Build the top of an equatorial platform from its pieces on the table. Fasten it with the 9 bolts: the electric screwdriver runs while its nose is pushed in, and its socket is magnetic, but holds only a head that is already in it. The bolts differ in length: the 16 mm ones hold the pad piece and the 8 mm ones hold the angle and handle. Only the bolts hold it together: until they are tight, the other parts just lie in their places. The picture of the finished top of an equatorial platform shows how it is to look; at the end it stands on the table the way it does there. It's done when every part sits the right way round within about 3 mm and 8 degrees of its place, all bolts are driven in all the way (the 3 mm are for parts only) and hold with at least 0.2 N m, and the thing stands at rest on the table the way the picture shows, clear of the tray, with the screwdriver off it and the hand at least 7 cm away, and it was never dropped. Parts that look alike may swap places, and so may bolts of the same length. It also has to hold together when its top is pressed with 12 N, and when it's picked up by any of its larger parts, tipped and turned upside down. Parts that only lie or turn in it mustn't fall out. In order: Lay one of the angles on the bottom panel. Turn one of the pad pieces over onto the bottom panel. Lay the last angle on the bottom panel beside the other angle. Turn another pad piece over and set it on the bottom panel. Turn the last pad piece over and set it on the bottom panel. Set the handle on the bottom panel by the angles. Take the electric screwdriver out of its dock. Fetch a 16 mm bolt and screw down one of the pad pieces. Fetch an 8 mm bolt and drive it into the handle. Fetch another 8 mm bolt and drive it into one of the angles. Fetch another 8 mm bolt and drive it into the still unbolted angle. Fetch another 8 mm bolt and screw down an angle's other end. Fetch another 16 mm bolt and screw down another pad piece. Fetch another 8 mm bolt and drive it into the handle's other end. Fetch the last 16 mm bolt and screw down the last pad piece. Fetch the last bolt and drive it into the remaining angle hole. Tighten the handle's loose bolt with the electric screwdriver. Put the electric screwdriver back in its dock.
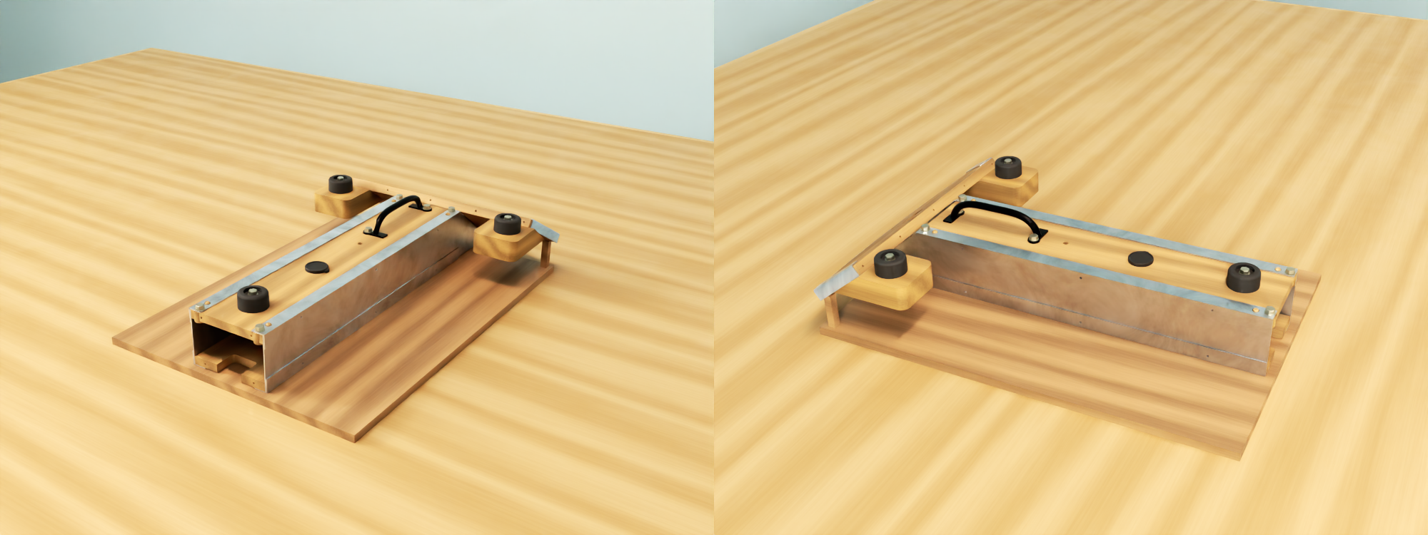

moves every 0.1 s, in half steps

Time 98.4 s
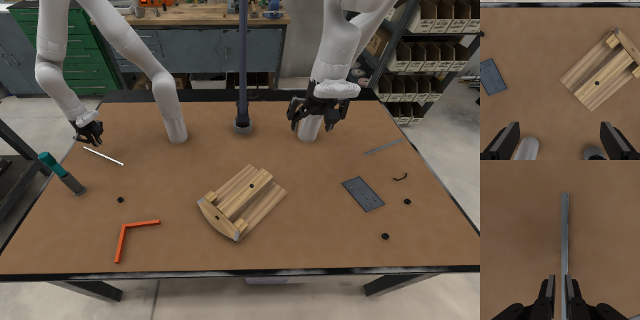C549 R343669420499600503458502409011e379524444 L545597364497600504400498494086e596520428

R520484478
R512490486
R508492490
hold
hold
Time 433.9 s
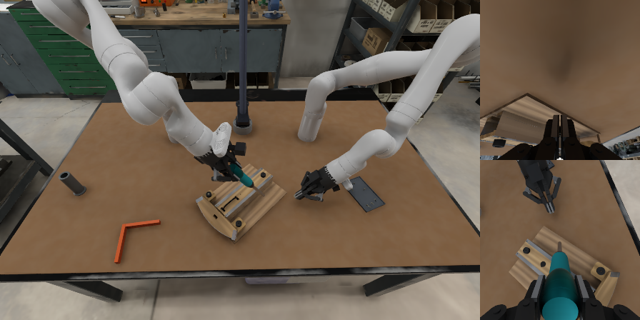C549 R500629351550586510486520403034e405534395 L558675355437577490516500401002e645555398

R576506513500502488500
R568510513500502488500
R560512511500500490500
R548514507500500492500
R534516505
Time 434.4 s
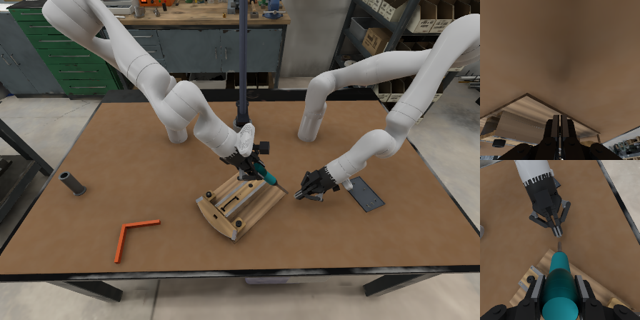C549 R517632354557581510488521403034e410538389 L558675354437577490516500401002e644555398

R518518502
R510514502
R506506502
R504500500
hold
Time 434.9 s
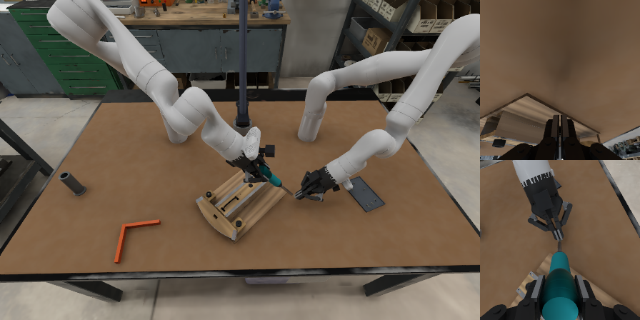C549 R520636354558581510487521403034e413539387 L558675354437577490516500401002e645555398

R498498498498500498500
hold
hold
hold
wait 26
R502500500
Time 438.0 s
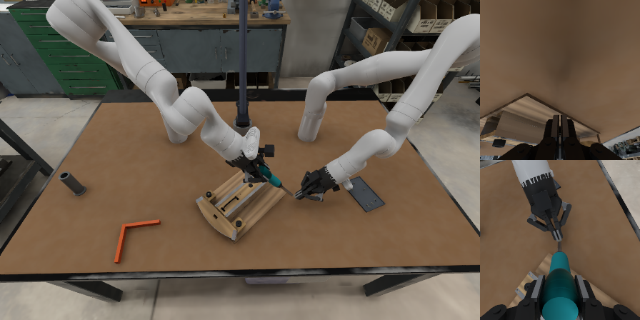C549 R520635354558581509487520403034e412539387 L558675354437577490516500401002e645555398

R508502500
R512506502
R510508500
R508508500
R506506500
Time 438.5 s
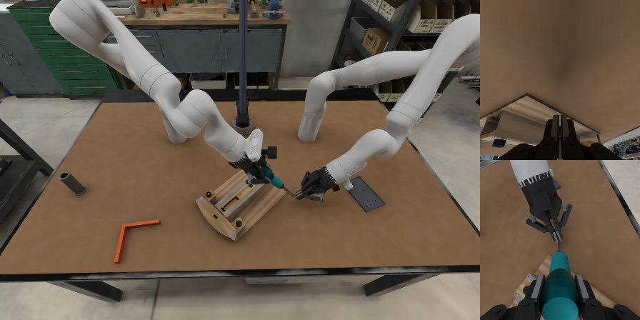C549 R522637354558581509487520403034e414540386 L558675354437577490516500401002e644555398

R506502502504504500500
R502502502518524502500 L498498500
R502502502534544503500
R502500502540554505500
R502500502542556505500 L498498500500502500500
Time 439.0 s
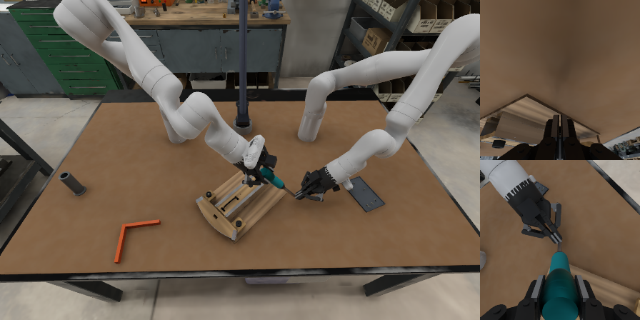C549 R523638354559580510462539416034e417538388 L558675355437577490516500401002e644555398

R502498502542554505500 L498498500500502496500
R502500500542554505500 L498498500500500492500
R502498500540552505500 L500498500502500490500
R502498502540552503500 L502498500502500490500
R502500500540554503500e538484525 L500498500502500488500
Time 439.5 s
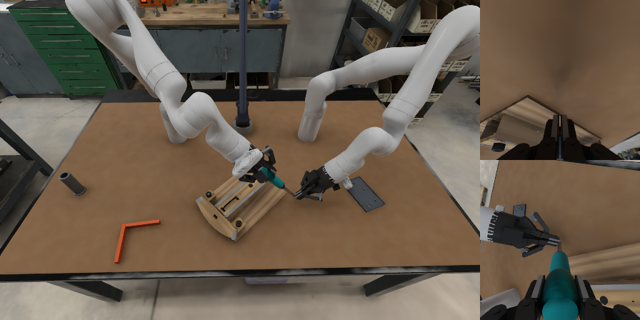C549 R523638354560579511428559464034e423535392 L558674354442581491515500401002e637550398

R502500500542554505500e557480535 L500498500500500488500
R504496502542556505500e563478541 L500496500500500492500
R504498502540554505500e559484539
R502498502528536504500
R502498502510516502500
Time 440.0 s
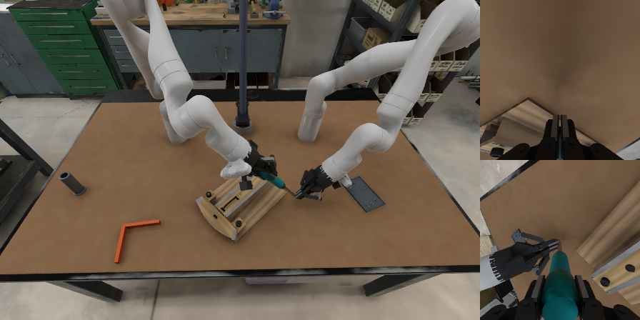C549 R523638354562578511422559521034e436531400 L558674355448585491515499401002e630545398

hold
L498500500
hold
hold
hold
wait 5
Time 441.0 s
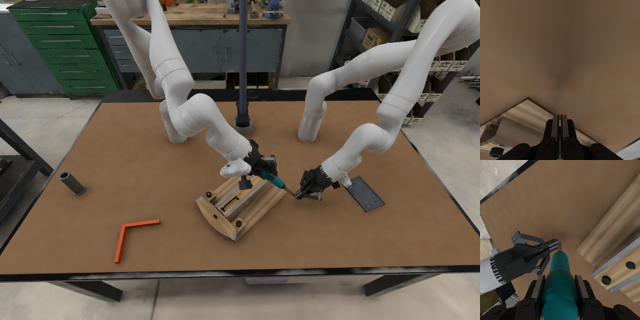C549 R523638354561578510422558522034e436530400 L558674355448585491516499401002e630545398

R502500500500500498500
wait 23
L500500500500500500514
L500500500500500500503
R496492502500500500500 L504492500
R484476502500500502500 L512478502
R480464514500500510500e511478544 L530468500496506496497
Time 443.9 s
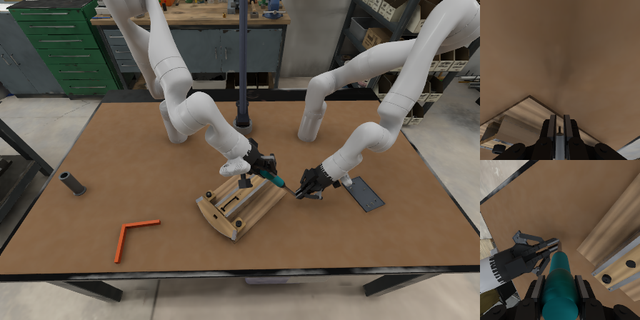C549 R522636354561578510422558523034e436529402 L559672355448585491515499401008e630544400

R491458540498500520500e539470575 L552472501492516492500
R500498500500500500500e500500500 L500500500500500500506
hold
hold
R508490508 L506498496
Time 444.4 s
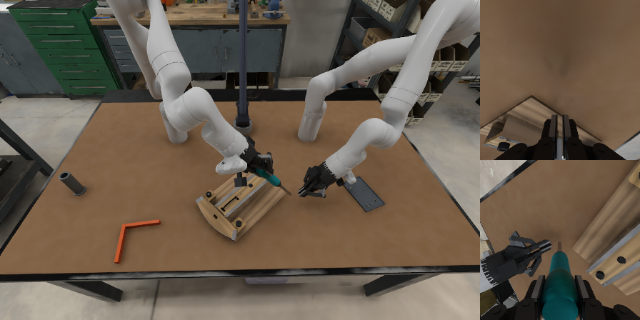C549 R521635355560580511421556523034e436529404 L561670355449585491514498401006e630542402

L498500502
hold
hold
R502490514500500504500 L514496500498504498500
R499472540498500518500e533476561 L544488499494516494500
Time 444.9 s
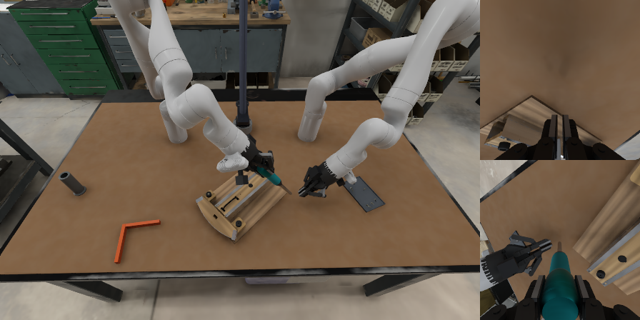C549 R520634356558581510420555523034e437528405 L561670355449585491512497401006e631542402

R499458562494498528500e551468593 L570484499488526488500
R501458568495498532500 L580492501486532484500
R501468564497500532500e537484569 L580500501486536482500
R505472568497500532500 L586504501486538482500
R509474572495500534500e545496561 L588506501486542480500
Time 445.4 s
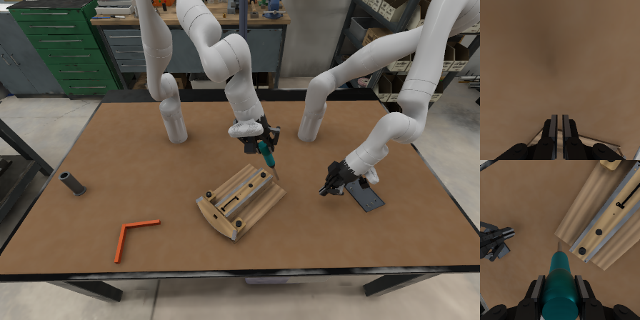C549 R521626373534594507407532521034e448522425 L580667355458591494482485403006e636540411

R509482576495500536500 L596508498488544478500
R509488578497500538500 L598508500490548478500
R507498566497500534500 L602508502490550478500
R507508550496500526500 L600506502492550478500
R502518528498500514500 L602506500492550478500
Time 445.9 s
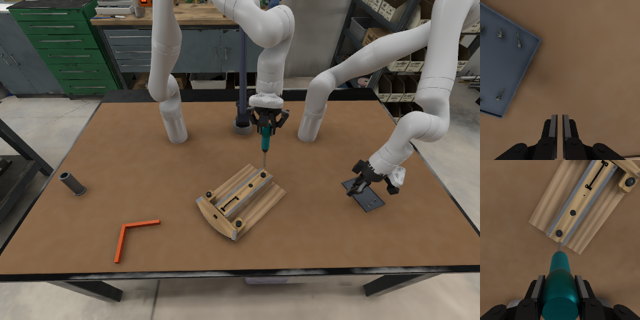C549 R523624390504600503402504521034e459524435 L604669356474597498440483422006e642541416

R502524514500500506500 L602506500494550478500
R500520504 L602506500496550478500
R502514502 L600506500498550478500
R500506500 L586516501500542482500
L562528499502530486500
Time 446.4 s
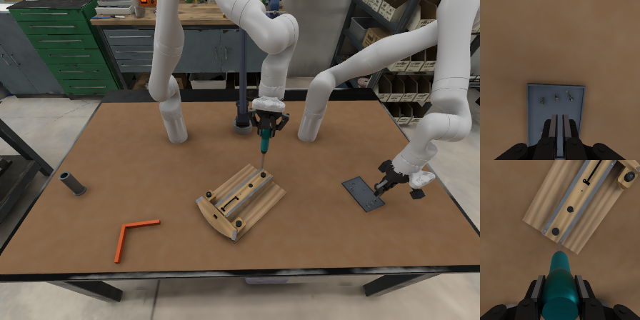C549 R523628392502600503402501521034e461525435 L629671357492600502410494457006e648544419

L536532497502518492500
R500498500 L512528498
L500522498
L498516500500500498500
L500508500
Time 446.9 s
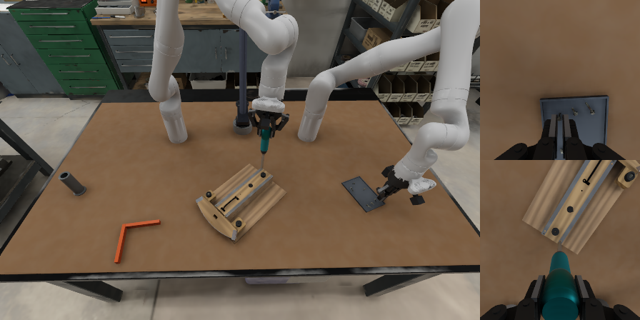C549 R523628392502600503402501521034e461525435 L633678357496600504407497464006e651548416

hold
L500500500
hold
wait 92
L500504500
R502498502 L500514500
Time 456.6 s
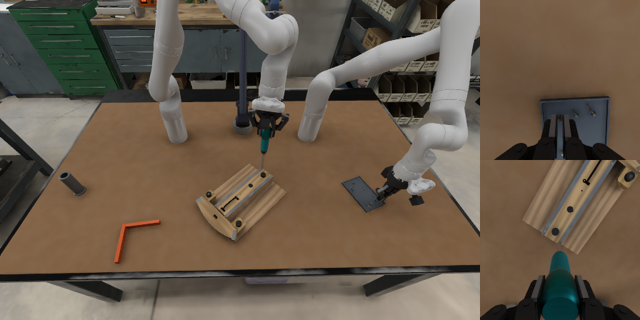C549 R523628392502600503402501521034e461525435 L633679357496600503407498464006e651548415

R502500504 L500526500
L500524500
L500518500
L500512500
L502512502
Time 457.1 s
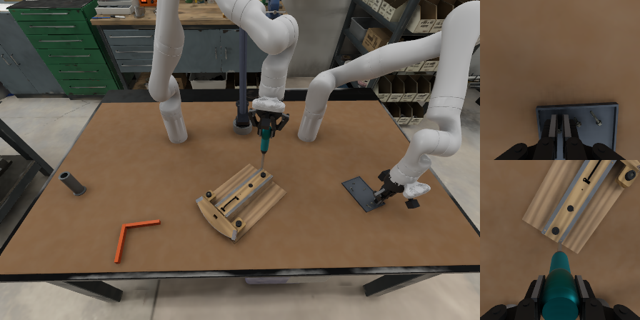C549 R523629392502600503402501521034e462525435 L633684357496600504407497464006e652551412

L502506500
hold
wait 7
L500504500
R502498500 L500506500
hold
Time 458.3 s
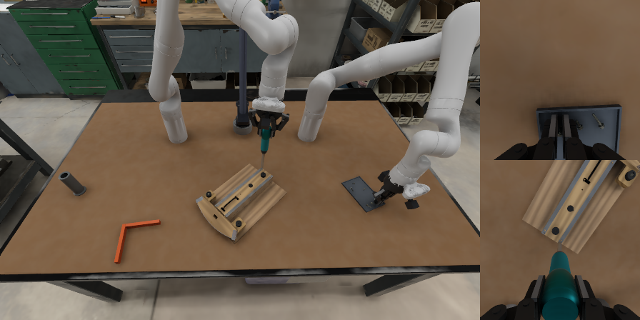C549 R523629392502600503402501521034e462525435 L634685357496600503407498464006e652551412

L498504500500500500495
hold
hold
L500504502
hold
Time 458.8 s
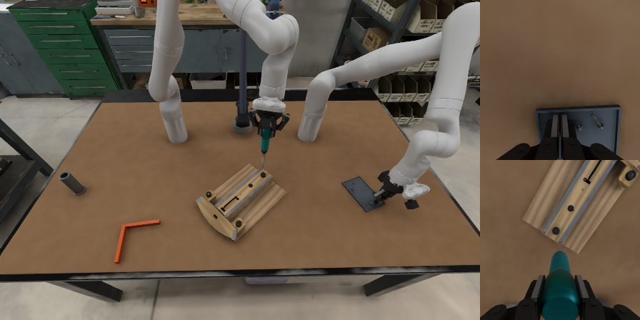C549 R524629392502600503402501521034e462525435 L633685357496600503407498464002e652551412

hold
hold
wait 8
R500502500
R500504500
R500504500
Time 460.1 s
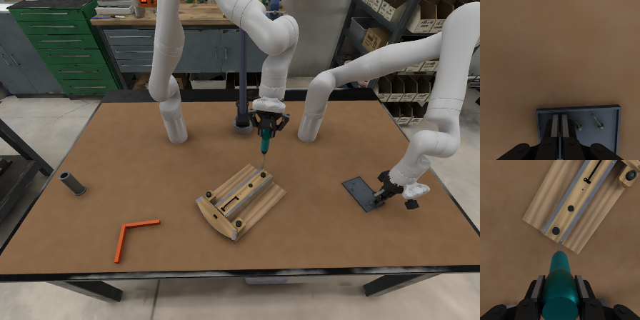C549 R524629392502600503402501521034e462525435 L633685357496600503407498464002e652551412

hold
R500500500
R500502500
hold
hold
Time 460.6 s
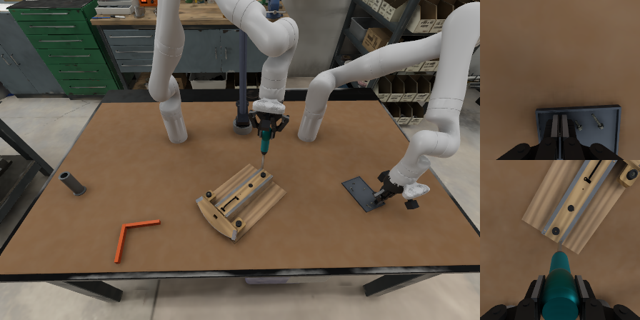C549 R524630392502600503402501521034e462525435 L633685357496600503407498464002e652551412

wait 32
R500504500
R500510500
R500518500
R500522500
R500520500
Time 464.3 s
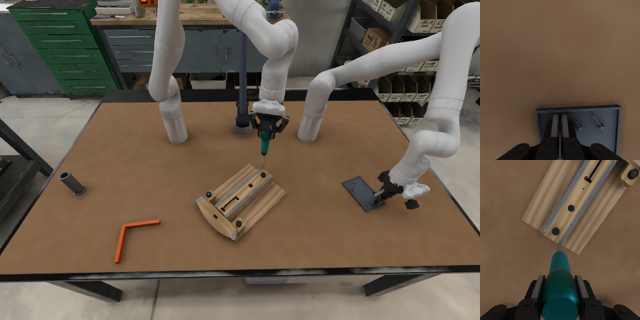C549 R524631392501600503402501521034e463525434 L633685357496600503407498464002e652551412

hold
hold
R500520500
hold
hold
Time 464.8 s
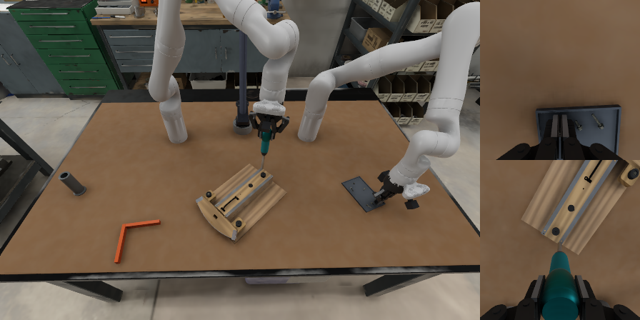C549 R524631392501600503402500521034e463525434 L633685357496600503407498464002e652551412

hold
R498520500
hold
hold
R500520500
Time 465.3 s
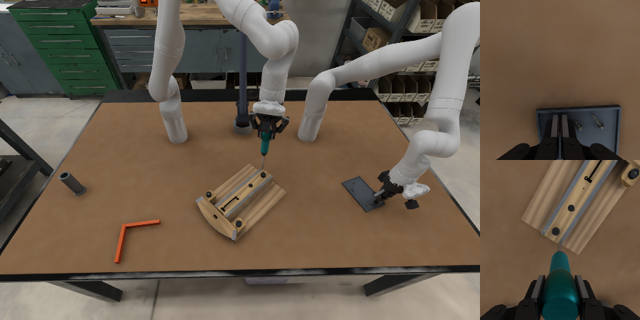C549 R524631392501600503402501521034e463525434 L633685357496600503407498464002e652551412

hold
hold
hold
hold
hold
